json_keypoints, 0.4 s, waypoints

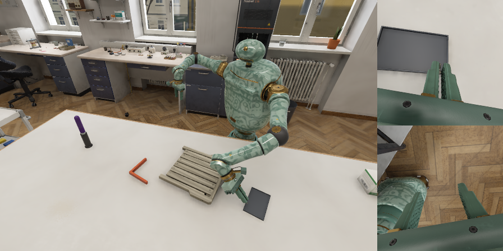R 412 -390 151, 0 1 -100, 17 -98 -1, 58. L 516 522 53, -28 68 -67, 92 39 0, 6. Base. Camera 977 821 823, -39 -71 -58, -88 47 0
{"right": {"points": [411.9, -391.0, 270.9, 405.0, -352.2, 151.1, 418.5, -428.6, 150.7]}, "left": {"points": [550.2, 440.5, 134.1, 528.0, 527.4, 53.3, 504.0, 517.3, 53.2]}, "base": [0.0, 0.0, 0.000]}

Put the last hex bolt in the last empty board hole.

{"left": {"points": [546.2, 424.9, 179.7, 538.7, 469.2, 67.9, 520.2, 461.2, 67.8]}}
